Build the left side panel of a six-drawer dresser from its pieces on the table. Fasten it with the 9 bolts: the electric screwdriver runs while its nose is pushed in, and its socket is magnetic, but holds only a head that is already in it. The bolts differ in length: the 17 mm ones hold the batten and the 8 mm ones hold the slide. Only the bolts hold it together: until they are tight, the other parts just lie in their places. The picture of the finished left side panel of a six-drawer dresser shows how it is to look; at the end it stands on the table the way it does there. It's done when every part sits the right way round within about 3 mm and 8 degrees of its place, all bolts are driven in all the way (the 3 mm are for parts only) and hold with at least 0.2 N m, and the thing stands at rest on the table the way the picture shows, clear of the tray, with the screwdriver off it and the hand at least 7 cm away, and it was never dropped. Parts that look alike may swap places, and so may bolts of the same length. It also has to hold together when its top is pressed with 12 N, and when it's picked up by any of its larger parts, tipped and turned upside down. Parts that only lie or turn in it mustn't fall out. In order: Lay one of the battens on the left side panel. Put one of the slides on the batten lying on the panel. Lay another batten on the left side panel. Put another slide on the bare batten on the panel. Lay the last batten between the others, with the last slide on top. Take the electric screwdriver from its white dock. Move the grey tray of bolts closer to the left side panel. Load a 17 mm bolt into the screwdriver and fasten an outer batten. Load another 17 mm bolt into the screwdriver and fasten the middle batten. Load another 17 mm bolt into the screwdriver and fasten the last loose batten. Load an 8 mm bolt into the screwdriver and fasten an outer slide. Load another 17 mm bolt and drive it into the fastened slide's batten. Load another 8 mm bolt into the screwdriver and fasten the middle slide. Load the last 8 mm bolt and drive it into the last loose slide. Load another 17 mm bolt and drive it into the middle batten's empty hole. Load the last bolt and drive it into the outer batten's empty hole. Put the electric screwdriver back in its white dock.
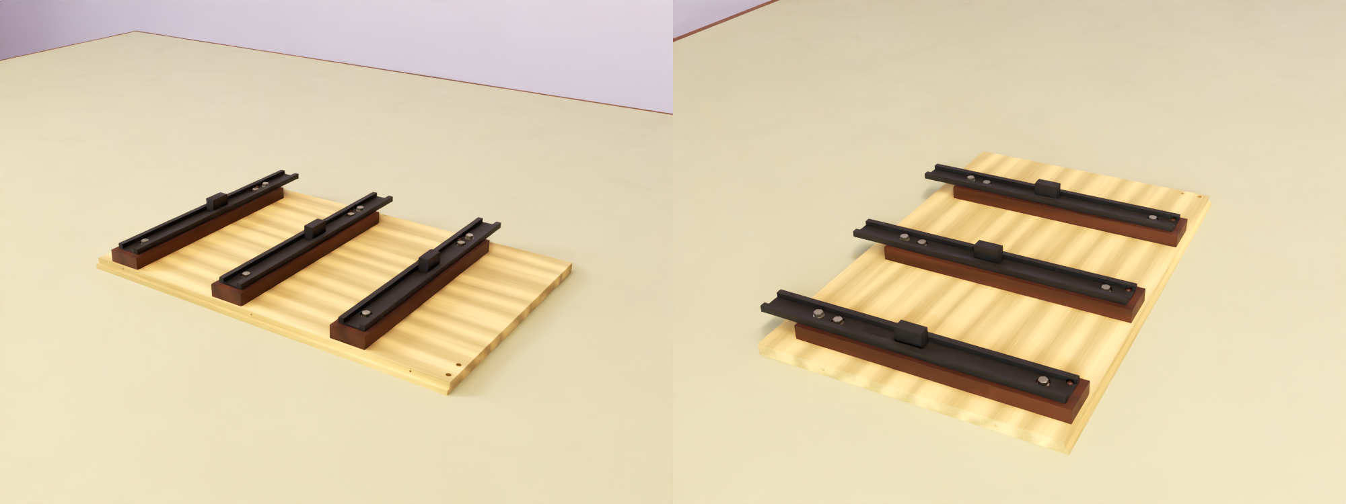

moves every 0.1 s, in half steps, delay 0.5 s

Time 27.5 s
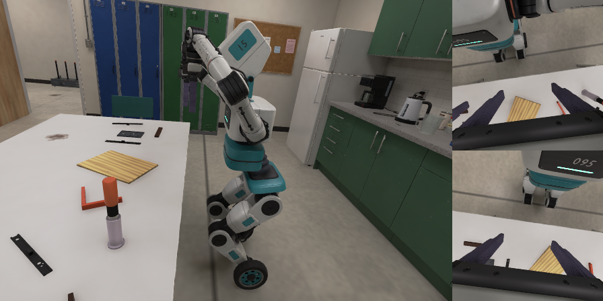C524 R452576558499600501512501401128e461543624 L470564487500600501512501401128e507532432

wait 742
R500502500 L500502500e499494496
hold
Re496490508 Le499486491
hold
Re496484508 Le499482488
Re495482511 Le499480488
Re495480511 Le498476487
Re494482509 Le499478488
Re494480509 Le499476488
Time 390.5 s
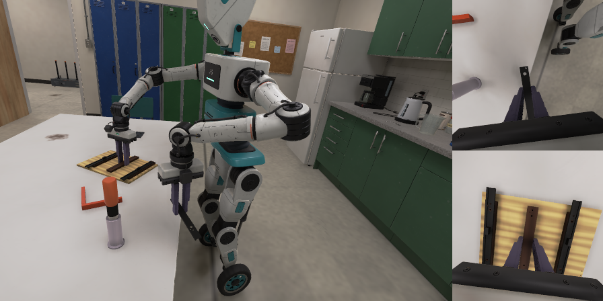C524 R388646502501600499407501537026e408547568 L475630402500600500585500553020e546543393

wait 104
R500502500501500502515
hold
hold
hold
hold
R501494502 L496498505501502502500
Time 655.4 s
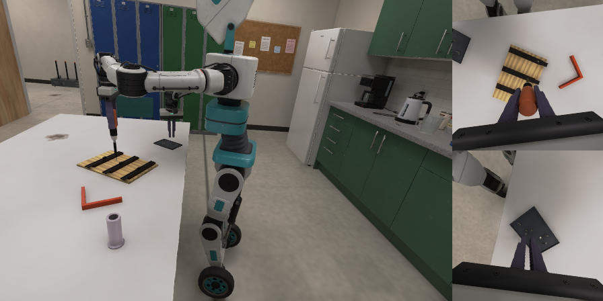C524 R428637585499599516403503476010e464559641 L383595488501600501516500401035e431534430

hold
R500500500
hold
hold
hold
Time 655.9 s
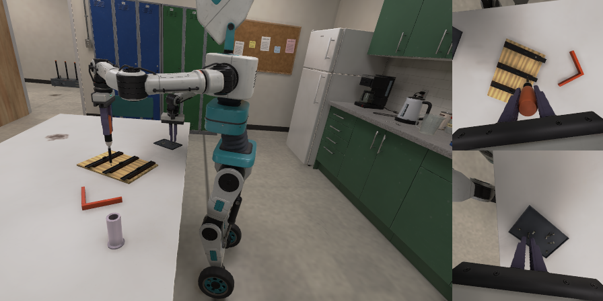C524 R430643586500598517400501495010e466564640 L380601486500600500516500401035e431537431

hold
hold
hold
hold
hold
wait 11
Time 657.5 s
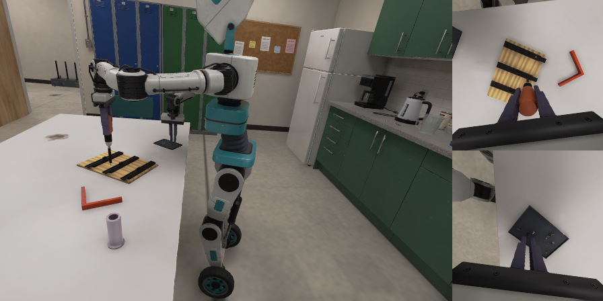C524 R430643586500598517400500495010e466564640 L380601486500600500516500401035e431537431

hold
hold
hold
hold
hold
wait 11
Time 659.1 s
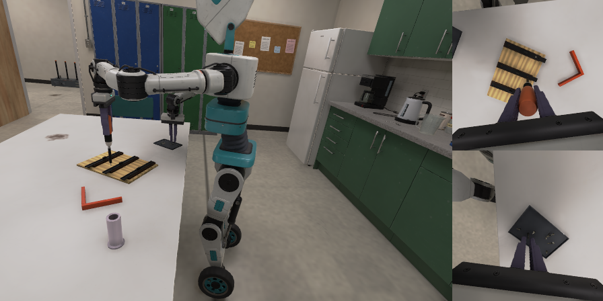C524 R430643586500598517400500495010e466564640 L380601486500600500516500401035e431537431

hold
hold
hold
hold
hold
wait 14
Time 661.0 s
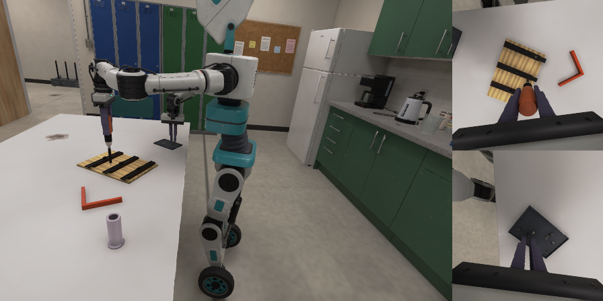C524 R430643586500598517400500495010e466564640 L380601486500600500516500401035e431537431

hold
hold
hold
hold
hold
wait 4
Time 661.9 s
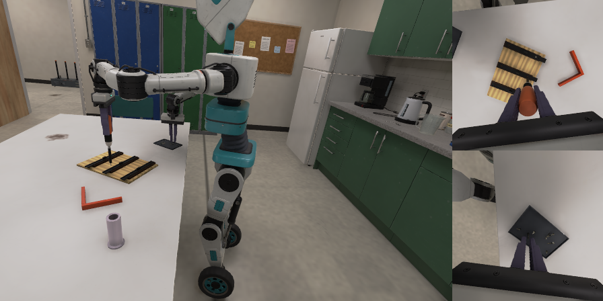C524 R430643586500598517400500495010e466564640 L380601486500600500516500401035e431537431

hold
hold
hold
hold
hold
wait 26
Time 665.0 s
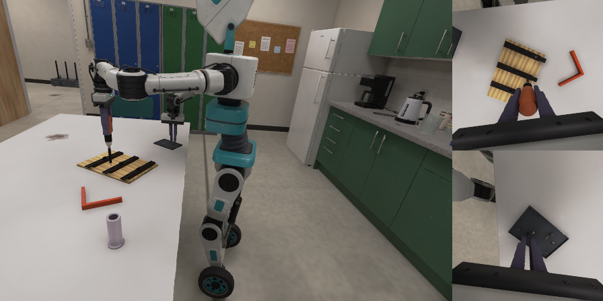C524 R430643586500598517400500495010e466564640 L380601486500600500516500401035e431537431

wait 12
R500502500
R500506500 L507502500
R498512501 L510506501
R498514501 L507508500
R500514500 L503508501
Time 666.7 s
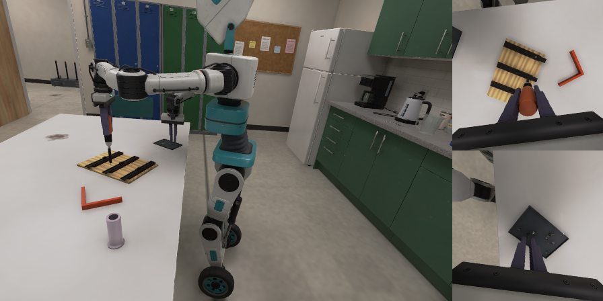C524 R430643586500598517400500495010e466564640 L380601486500600500516500401035e431537431

R500512500 L502508499
R500510500 L500506500
R500506500 L500504500
R500504500 L501502502
hold
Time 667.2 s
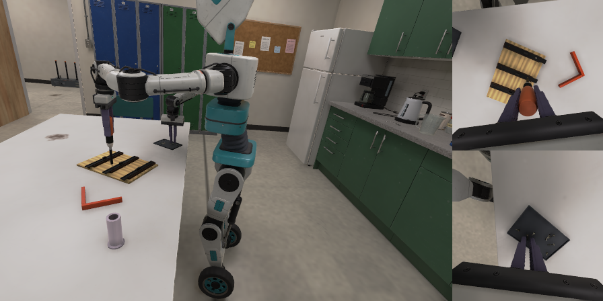C524 R430646586500598517400500495010e466565640 L381603486500600500516500401035e431537430

hold
hold
hold
hold
hold
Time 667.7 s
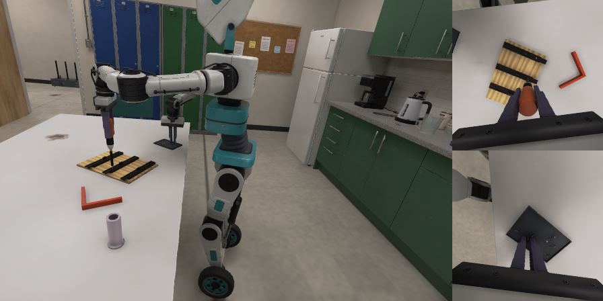C524 R430648586500598517400501495010e466566639 L382604486500600500516500401035e431538430

hold
hold
hold
hold
hold
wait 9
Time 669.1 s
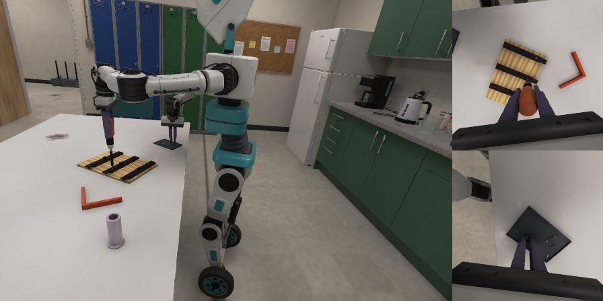C524 R430648586500598517400501495010e466566639 L382604486500600500516500401035e431538430

hold
hold
hold
hold
hold
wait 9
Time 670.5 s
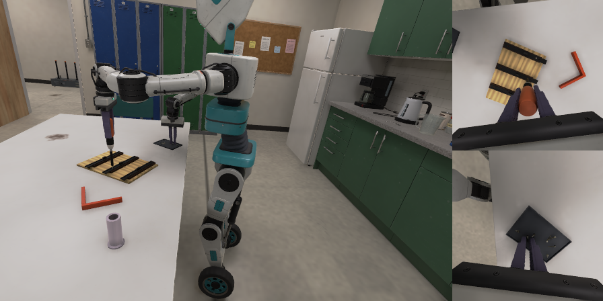C524 R430648586500598517400501495010e466566639 L382604486500600500516500401035e431538430

hold
hold
hold
hold
hold
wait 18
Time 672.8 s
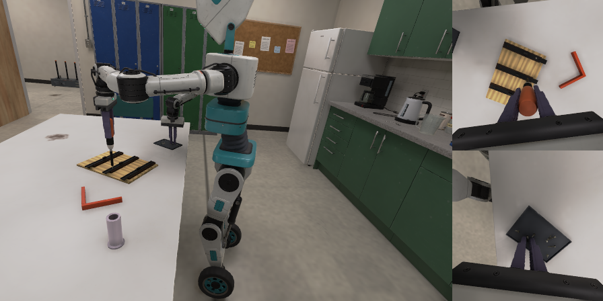C524 R430648586500598517400501495010e466566639 L382604486500600500516500401035e431538430

hold
hold
hold
hold
hold
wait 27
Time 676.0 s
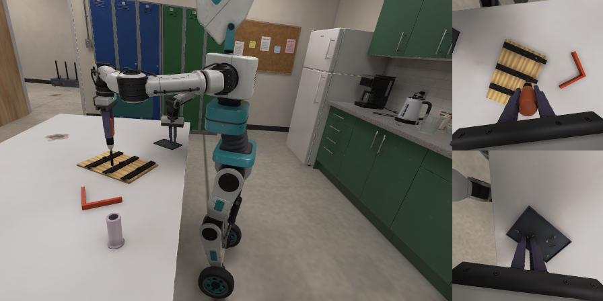C524 R430648586500598517400501495010e466566639 L382604486500600500516500401035e431538430

hold
hold
hold
hold
hold
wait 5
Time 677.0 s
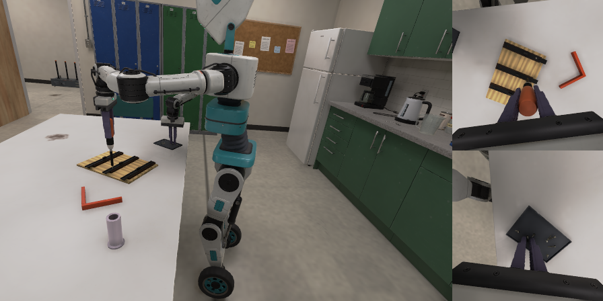C524 R430648586500598517400501495010e466566639 L382604486500600500516500401035e431538430

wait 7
L500496500
hold
L499498498
hold
L501500497
hold
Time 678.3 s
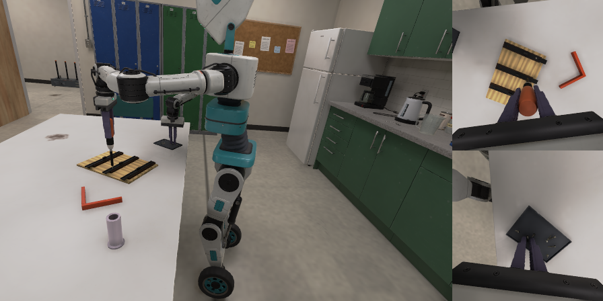C524 R430648586500598517400501495010e466566639 L382604486500600500516500401035e431538430

L501500502
L499502503
hold
hold
hold
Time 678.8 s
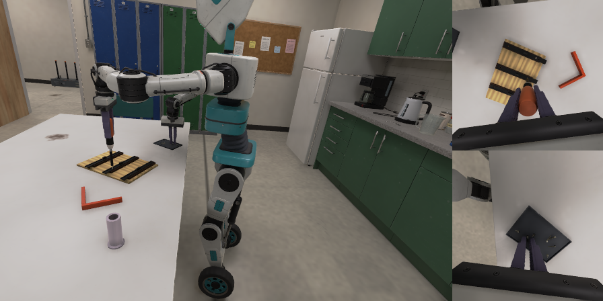C524 R430648586500598517400501495010e466566639 L382604485500600500516500401035e431538430

hold
hold
hold
hold
hold
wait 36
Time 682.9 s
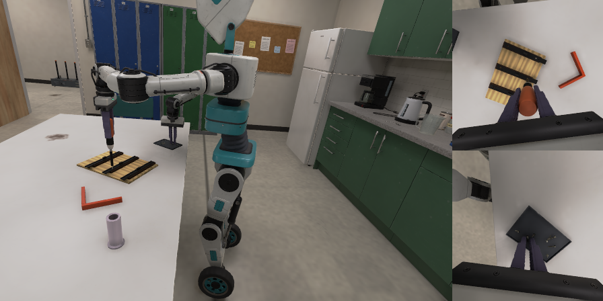C524 R430648586500598517400500495010e466566639 L382604485500600499516499401035e431538430

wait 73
L501500502
L501498502
hold
L499498503
hold
hold
L499498503
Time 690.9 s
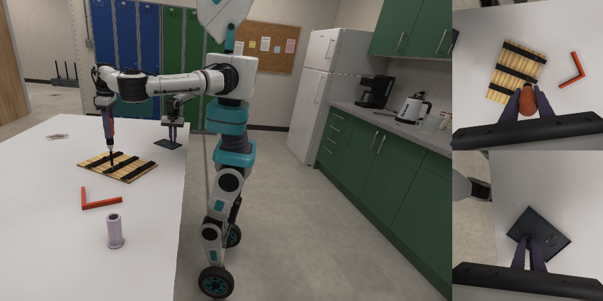C524 R430648586500598517400500495010e466566639 L382604486500600499516499401035e431538430

L500500500
hold
hold
hold
hold
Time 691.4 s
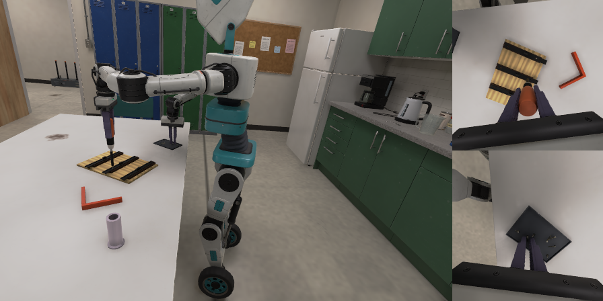C524 R430648586500598517400501495010e466566639 L382604486500600500516500401035e431538430

hold
hold
hold
hold
hold
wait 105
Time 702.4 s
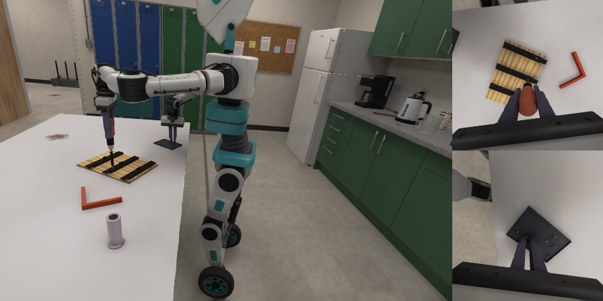C524 R430648586500598517400501495010e466566639 L382605486500600500516500401035e431539430

hold
hold
L501496497
L502494496
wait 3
L498500501
L497502502
hold
L498502501
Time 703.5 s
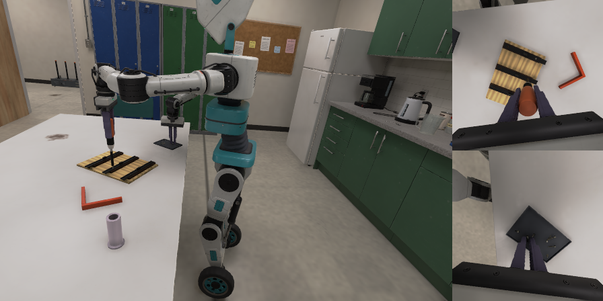C524 R430648586500598517400501495010e466566639 L382604485500600500516500401035e432538429

hold
hold
hold
hold
hold
hold
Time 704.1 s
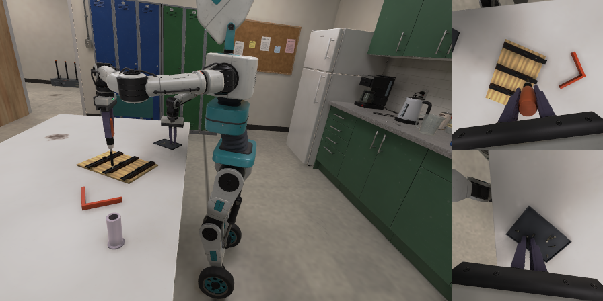C524 R430648586500598517400500495010e466566639 L382604486500600500516499401035e431538430

hold
hold
hold
hold
hold
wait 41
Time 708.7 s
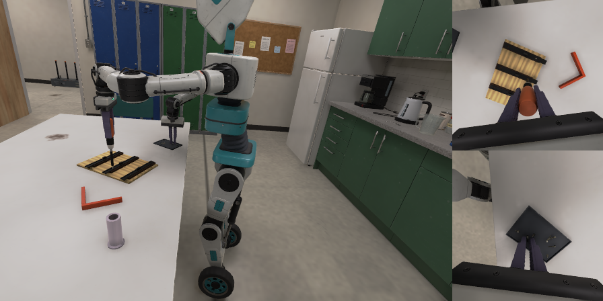C524 R430648586500598517400500495010e466566639 L382604486500600499516499401035e431538430

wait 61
L501500502
L501496504
L502496506
hold
L499498503
hold
L499500498
L497500495
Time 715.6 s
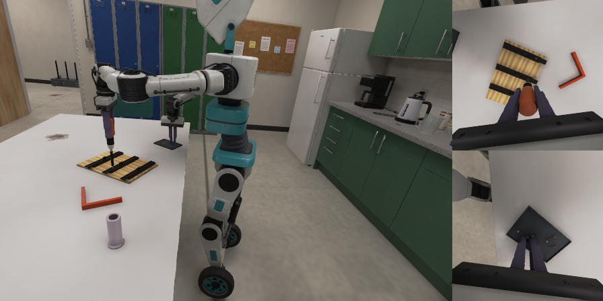C524 R430648586500598517400501495010e466566639 L382604486500600499516499401035e431538430

hold
L499500498
hold
hold
hold
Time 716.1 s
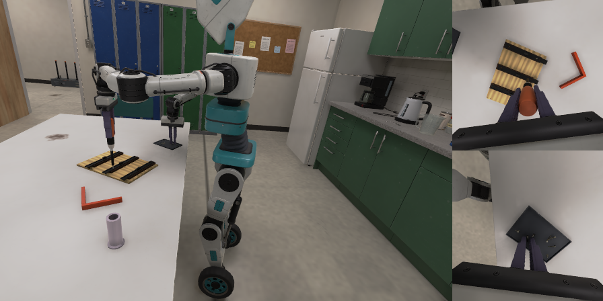C524 R430648586500598517400501495010e466566639 L382604486500600500516500401035e431539430

hold
hold
hold
hold
hold
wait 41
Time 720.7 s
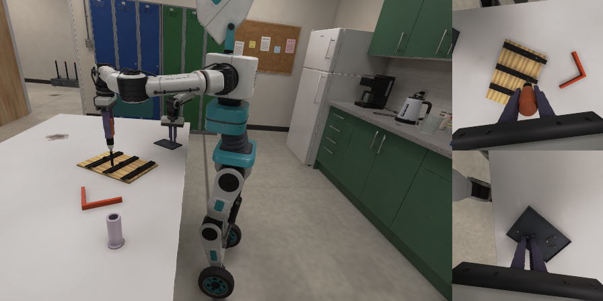C524 R430648586500598517400501495010e466566639 L382605486500600500516500401035e431539430

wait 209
R500500500
hold
L499500498
R499502503 L499502498
L499502498
hold
R501504502 L500500500
hold
